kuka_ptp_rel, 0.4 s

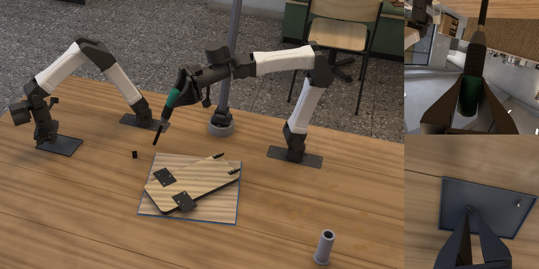R joints -43 26 96 60 90 -68, 284 -569 22, -3 2 -100, -41 91 3, 13. L joints 66 -11 107 7 108 9, 280 -86 303, 66 -72 -21, 72 68 -9, 30. Camera 1355 363 1150, -73 -24 -64, -32 95 1

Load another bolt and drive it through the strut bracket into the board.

R: PTP_REL {A1 -0.58, A2 -1.84, A3 -1.27, A4 2.07, A5 0.20, A6 8.04}
R: GRIP(8.3)
L: GRIP(19.7)
